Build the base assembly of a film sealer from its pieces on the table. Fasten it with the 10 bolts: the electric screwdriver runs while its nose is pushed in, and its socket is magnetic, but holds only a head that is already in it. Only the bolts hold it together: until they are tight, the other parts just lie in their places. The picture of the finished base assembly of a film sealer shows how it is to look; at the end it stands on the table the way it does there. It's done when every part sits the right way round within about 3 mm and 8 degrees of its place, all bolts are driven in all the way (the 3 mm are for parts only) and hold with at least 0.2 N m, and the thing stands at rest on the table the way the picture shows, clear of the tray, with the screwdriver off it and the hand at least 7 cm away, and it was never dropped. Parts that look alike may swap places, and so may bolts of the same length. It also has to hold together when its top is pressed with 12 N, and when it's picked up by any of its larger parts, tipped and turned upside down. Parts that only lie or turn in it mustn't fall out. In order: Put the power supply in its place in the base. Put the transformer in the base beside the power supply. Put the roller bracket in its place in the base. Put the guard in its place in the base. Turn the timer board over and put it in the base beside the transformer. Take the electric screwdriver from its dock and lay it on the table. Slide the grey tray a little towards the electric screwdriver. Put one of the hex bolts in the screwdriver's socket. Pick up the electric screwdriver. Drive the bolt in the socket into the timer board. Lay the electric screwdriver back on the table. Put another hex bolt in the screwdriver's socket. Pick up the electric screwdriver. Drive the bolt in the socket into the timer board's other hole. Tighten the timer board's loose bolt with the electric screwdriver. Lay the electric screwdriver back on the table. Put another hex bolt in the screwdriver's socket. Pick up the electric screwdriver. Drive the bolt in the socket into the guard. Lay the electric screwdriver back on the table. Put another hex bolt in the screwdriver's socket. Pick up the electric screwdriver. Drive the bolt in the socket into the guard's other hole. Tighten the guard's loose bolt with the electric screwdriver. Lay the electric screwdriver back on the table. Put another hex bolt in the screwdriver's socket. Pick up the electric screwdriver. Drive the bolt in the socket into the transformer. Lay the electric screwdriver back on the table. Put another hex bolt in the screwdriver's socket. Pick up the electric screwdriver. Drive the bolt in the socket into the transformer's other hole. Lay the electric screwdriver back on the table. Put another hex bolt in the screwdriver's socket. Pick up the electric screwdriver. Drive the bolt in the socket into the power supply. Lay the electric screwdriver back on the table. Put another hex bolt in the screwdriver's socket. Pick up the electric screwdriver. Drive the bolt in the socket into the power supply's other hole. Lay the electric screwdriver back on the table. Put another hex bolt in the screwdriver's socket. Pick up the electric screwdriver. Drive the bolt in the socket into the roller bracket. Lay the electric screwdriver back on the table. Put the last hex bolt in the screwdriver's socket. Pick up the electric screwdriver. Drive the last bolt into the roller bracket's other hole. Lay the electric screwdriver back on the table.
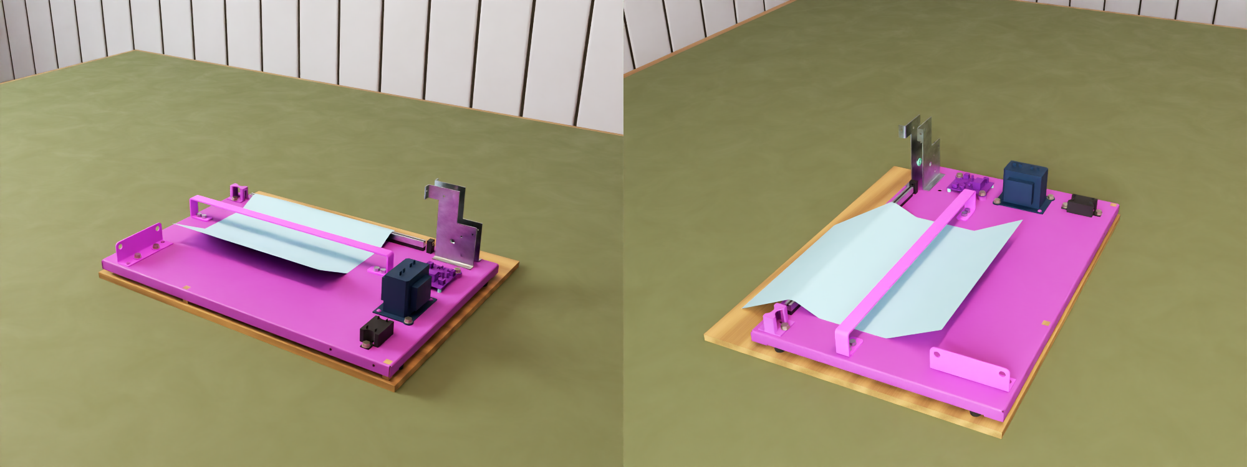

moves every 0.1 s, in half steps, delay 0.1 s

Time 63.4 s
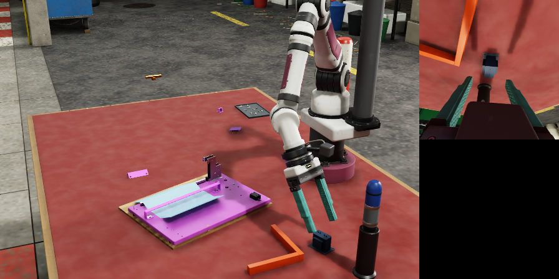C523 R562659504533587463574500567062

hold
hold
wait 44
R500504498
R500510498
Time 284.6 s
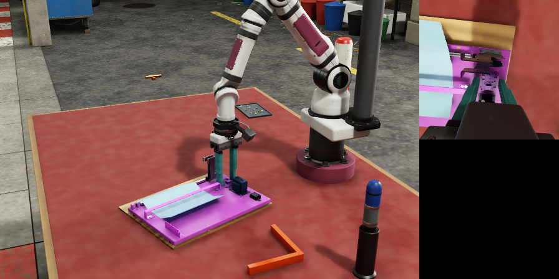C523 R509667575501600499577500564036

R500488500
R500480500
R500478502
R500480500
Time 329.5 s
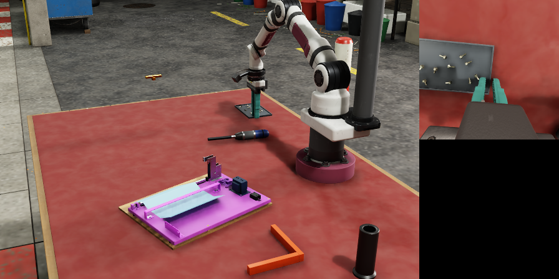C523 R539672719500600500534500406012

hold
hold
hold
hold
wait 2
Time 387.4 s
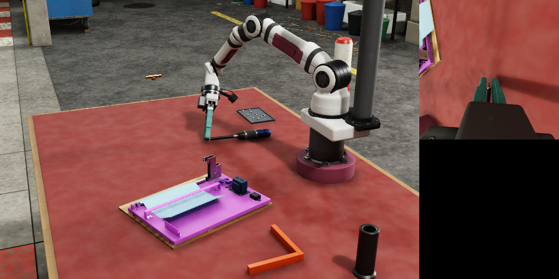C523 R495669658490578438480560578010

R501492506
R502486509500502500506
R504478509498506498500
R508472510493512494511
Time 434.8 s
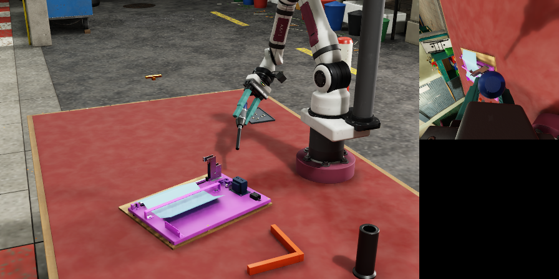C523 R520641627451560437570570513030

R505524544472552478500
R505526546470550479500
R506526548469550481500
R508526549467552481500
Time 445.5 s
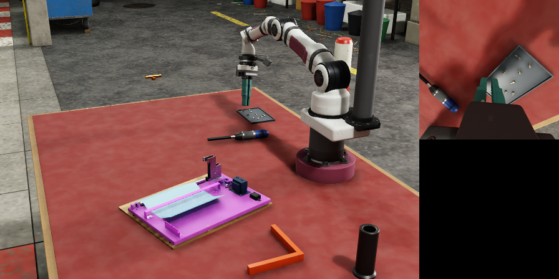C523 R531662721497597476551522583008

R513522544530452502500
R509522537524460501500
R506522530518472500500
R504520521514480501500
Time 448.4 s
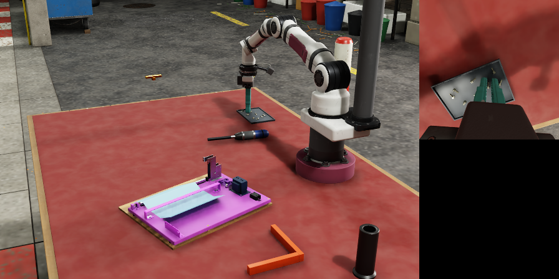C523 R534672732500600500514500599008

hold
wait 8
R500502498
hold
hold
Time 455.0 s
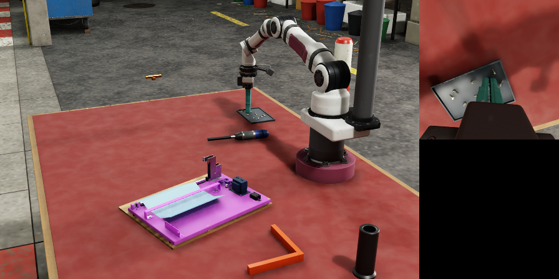C523 R534672731500600500514500599002

R497486495
R491480492500498500500
R481474484500496502500
R468472475501494504500
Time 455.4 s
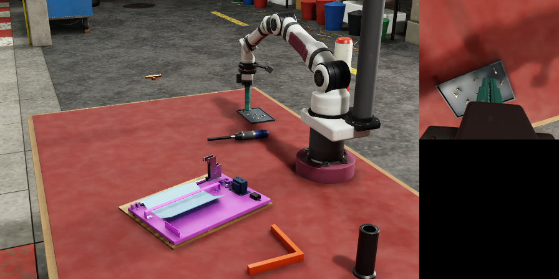C523 R532668730500600501513499599002

R453472460501494504500
R440476445501492504500
R435482431501488506500
R433488421500488508500
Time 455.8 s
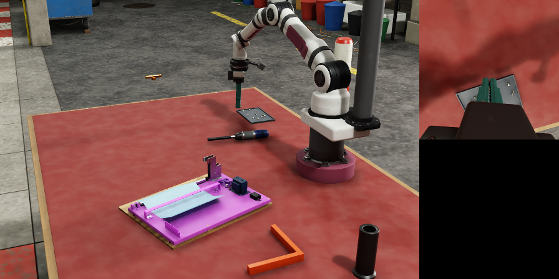C523 R520663719496600503506498600002

R434494415500488508500
R436496415500488508500
R442496416500486510500
R448496418500486510500
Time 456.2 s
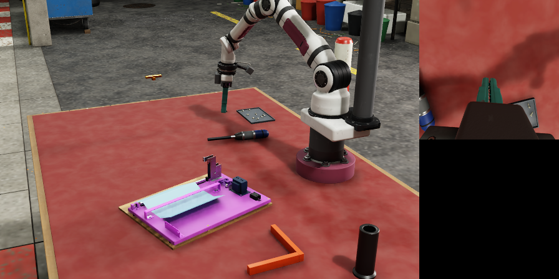C523 R506662699489599504496496600002

R448496414500486508500
R448496408500486508500
R452502404500486508500
R461508404500486510500
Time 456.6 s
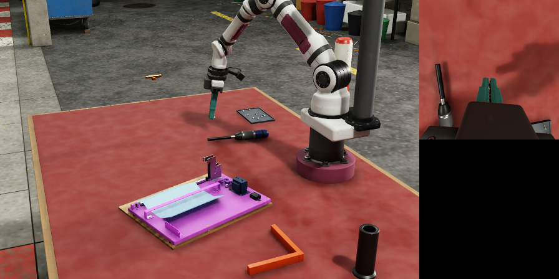C523 R496661682484599504488494599002

R468510406500486510500
R476512409500486508500
R481516423501488506500
R486520440501492506500
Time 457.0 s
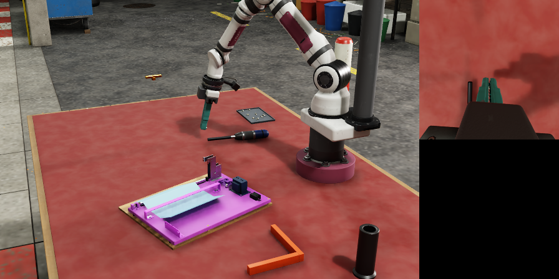C523 R491664664478597504479491597002

R492520458499494504500
R499520473499496504500
R503516486
R503512496
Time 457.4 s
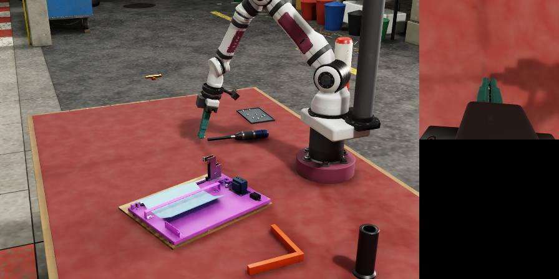C523 R490668657475597504477490597002

hold
hold
hold
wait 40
R502502500
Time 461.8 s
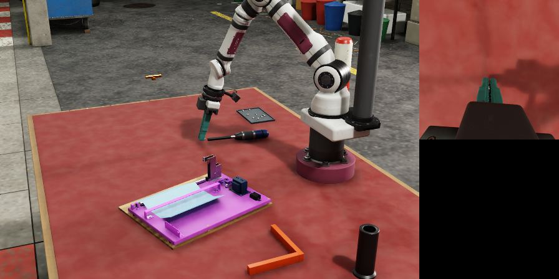C523 R490669657475597503477490597002

hold
R504502499
R506502499
hold
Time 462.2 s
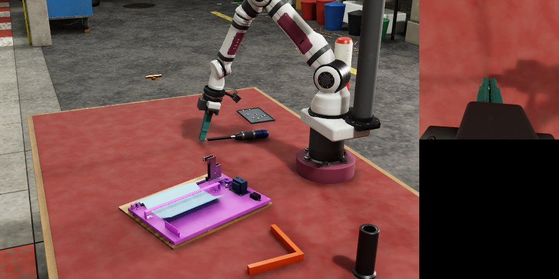C523 R491669657475597503477491597002

R502500500
R502500500
hold
hold
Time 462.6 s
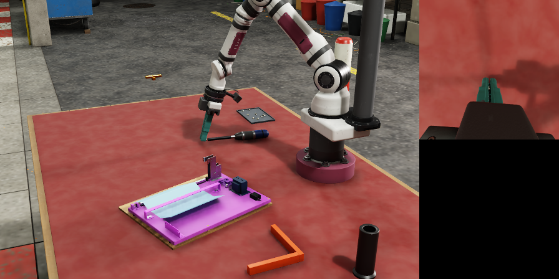C523 R492669657475597503477490597002

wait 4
R502500500
R504502501
R504502501
hold
R504500501
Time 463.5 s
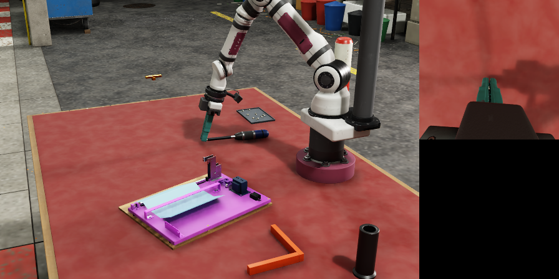C523 R492670657475597504477490597002

R506500501495498497500
R504500499483500494500
R504502499473500494500
R504502499469500494500
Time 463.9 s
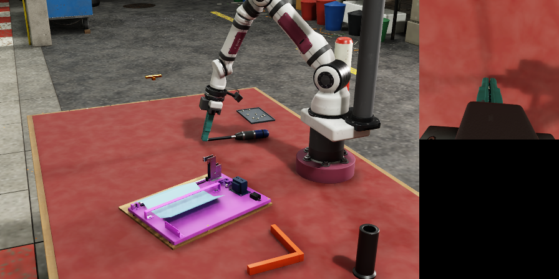C523 R493670657477597496477499597002

R504500501469500492500
R504500501469500494500
R502500500471500494500
R504500501471500494500
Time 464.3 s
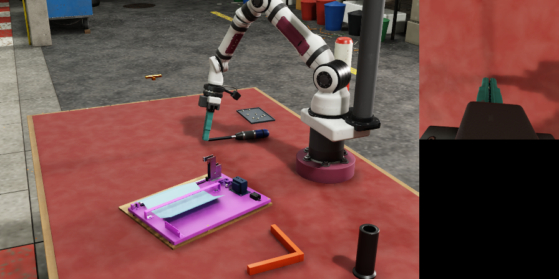C523 R494670657482595473477522595002

R504500503469500494500
R504502503469500494500
R504502501471500492500
R502502500471500492500
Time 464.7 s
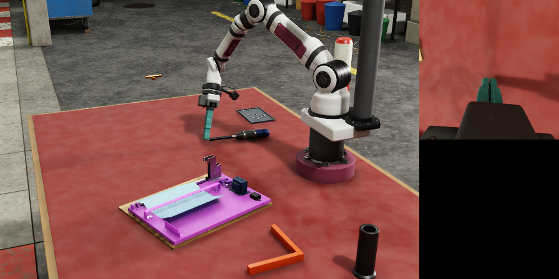C523 R494670658487586450479547586002

R502502500469500492500
R502502500469500494500
R504502501471500494500
R504502501471500494500
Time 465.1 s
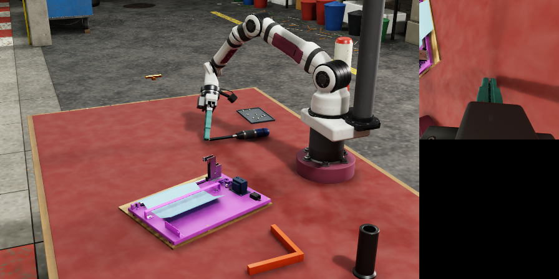C523 R495670658491575434481564575002

R504502501469500492500
R502502500469500492500
R500502500476500495500
R502502500488502498500
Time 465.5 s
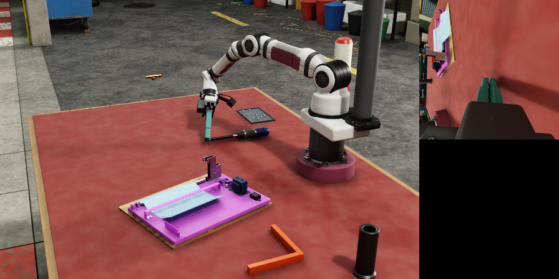C523 R495669658495559419485579559002

R502502500502500500500
R504502501516500503500
R502500500527500506500
R502500500531500506500
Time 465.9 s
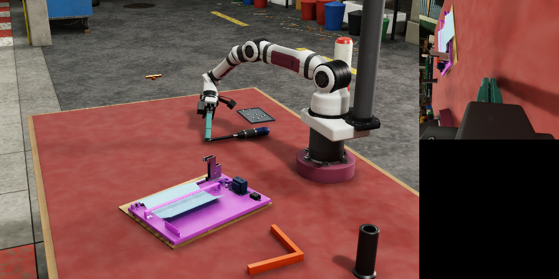C523 R496670658494562422484577562002

R502498500529498506500
R504498503525498505500
R502500502520498504500
R498500500510500502500
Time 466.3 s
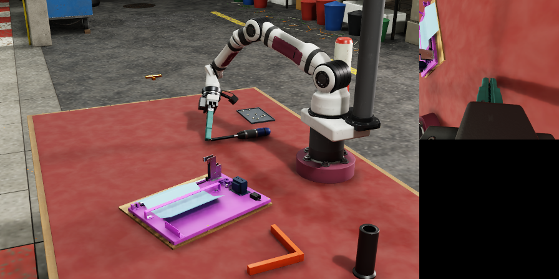C523 R496670658491576436481562576002

R496500499
R492500498
hold
R496500499
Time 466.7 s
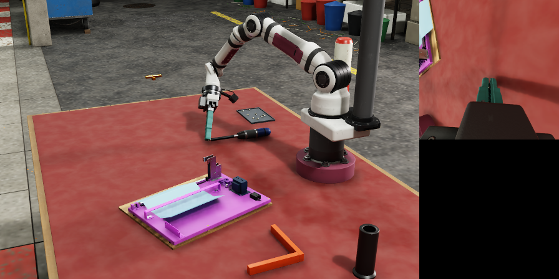C523 R495670658491578438481560578002

hold
hold
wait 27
R500500500500500500514
R500500500500500500508
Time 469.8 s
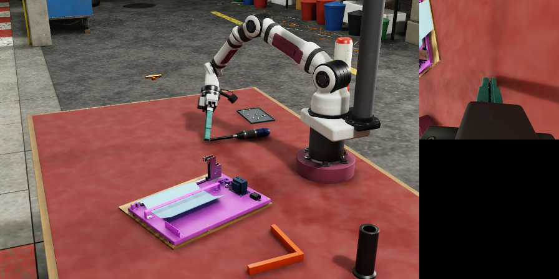C523 R495670658490578438481560578002

hold
hold
hold
hold
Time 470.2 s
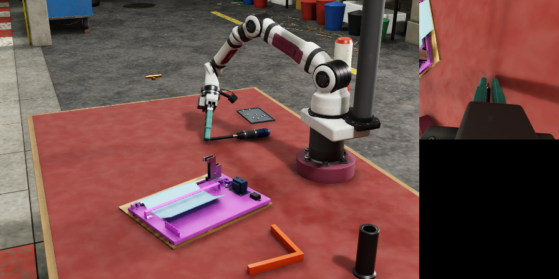C523 R495670658490578438481560578010

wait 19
R500498500
R500496500
R501492504
R502486509
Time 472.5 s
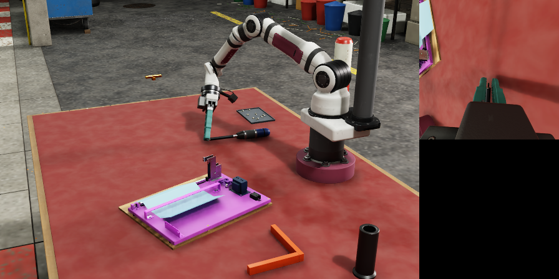C523 R495669658490578438481560578010

R506480511498504500506
R510474512496512497500
R514470511491520492511
R516468510488528487500
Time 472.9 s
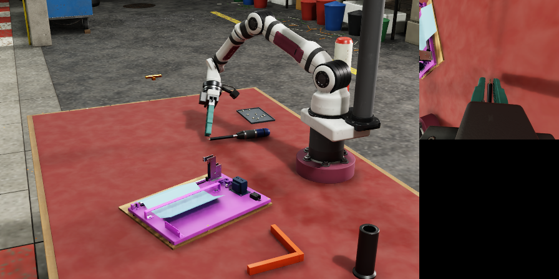C523 R497665660488577437486561578021

R521470506485538485505
R524474501479546481500
R526478501475552481505
R526482503476554479500
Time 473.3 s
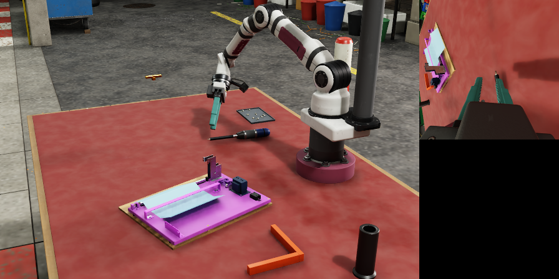C523 R501659661477571433516570569031

R524484503474552478505
R522488502472552478500
R522490502472552478505
R522492502472550478500
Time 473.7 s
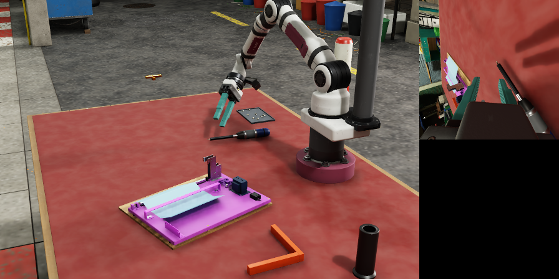C523 R506655662460563433550576541041

R522494502472550478504
R522494502470550477500
R524496505468550479500
R523500507468548479500
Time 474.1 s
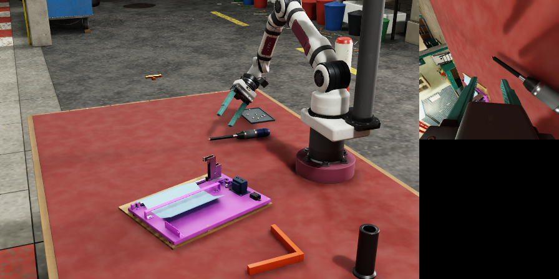C523 R511654663445556438571571501045

R523502509468548479500
R523502509467548481500
R523504509465548481504
R523508509465548481500
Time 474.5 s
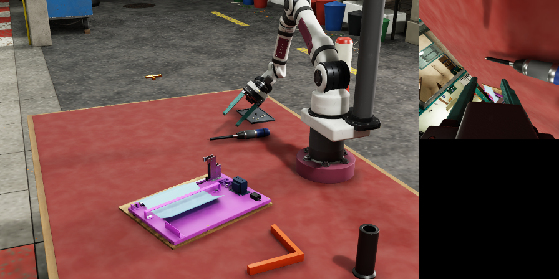C523 R516654665431551448572555459045

R523510509463548482500
R525514509462548484497
R527516508462546484500
R525520505464544484500
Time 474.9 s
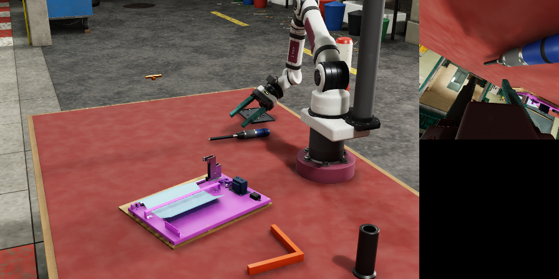C523 R521657667421547461556530423048

R524520503466540487500
R520520502472534488500
R514516501479524492500
R510510502487516495500
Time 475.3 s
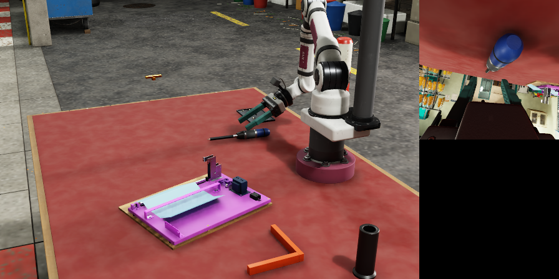C523 R526661668416547473534506406046

R506506501493508496500
R502502500496504497500
hold
hold
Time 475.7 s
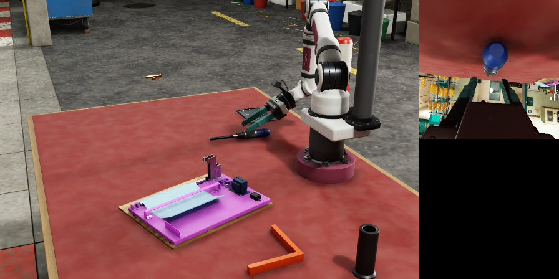C523 R527662668415547476528500404046

hold
hold
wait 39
R500502500
R498506498
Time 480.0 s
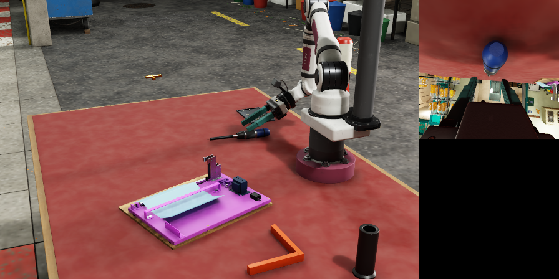C523 R527662668415547475528501404046

R498514498
R498520498500498500500
R498524498
R498526498500500500503
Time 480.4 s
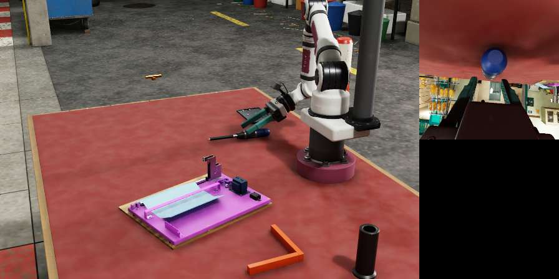C523 R526665667415547475529501404046

R500524500
R500520500500500500496
R500512500
R500506500
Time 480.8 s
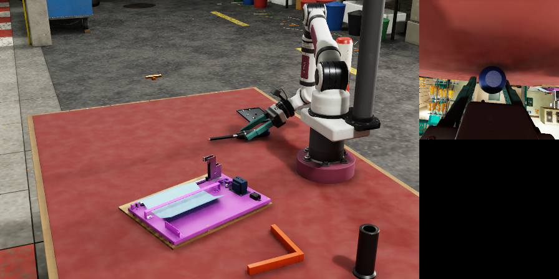C523 R526670667415546475529500404049

hold
hold
R500500500500500500460
R500500500500500500460
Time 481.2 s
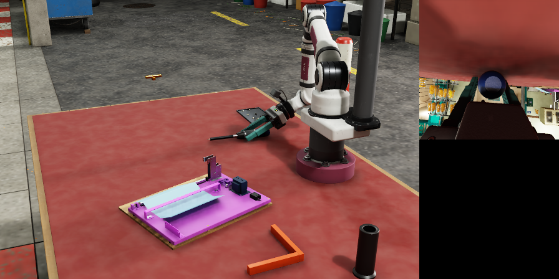C523 R526670667415547475529501404036

R500500500500500500470
hold
hold
hold
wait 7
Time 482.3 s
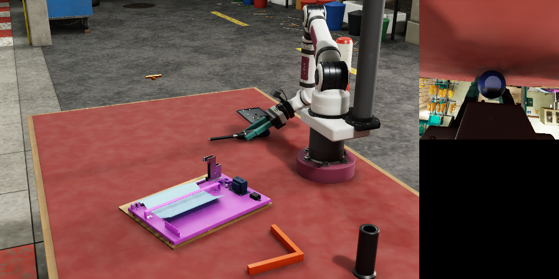C523 R526670667415547475529501404030

hold
hold
hold
hold
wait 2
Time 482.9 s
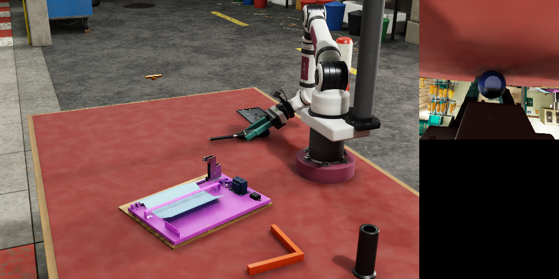C523 R526670667415547475529501404030

hold
hold
hold
hold
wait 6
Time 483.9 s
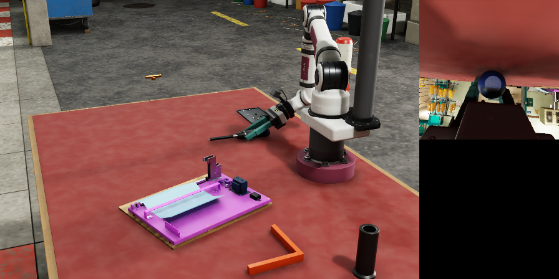C523 R526670667415547475529501404030

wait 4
R500494500
R500488498
R501480496502498500500
R500472490506494501500
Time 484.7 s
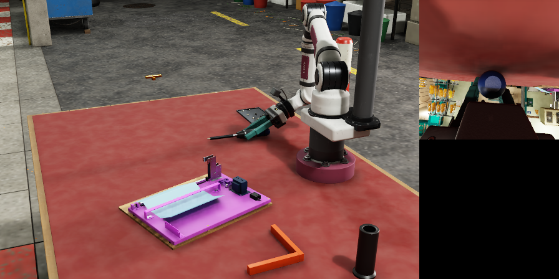C523 R526668667415547475529501404030

R500466480511486504500
R498468469517478506500
R498472461523468507500
R497474454529462510500
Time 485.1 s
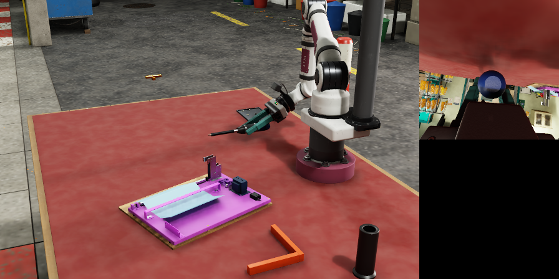C523 R526662662418548470540511409030

R498478451532456513500
R497482446534452515500
R494482448536450516500
R494482450535452517500
